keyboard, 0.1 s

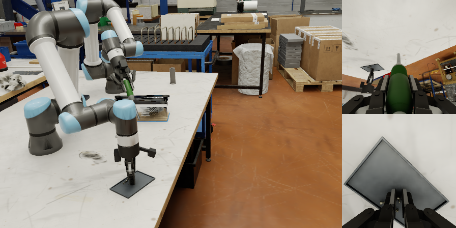R -175 673 1027, 0 100 1, 10 1 -99, 9. L -228 467 1492, 32 78 -53, 85 1 53, 30. Camera 703, -2 38 92, 100 4 0

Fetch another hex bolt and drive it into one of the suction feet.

R> f1 L> x30
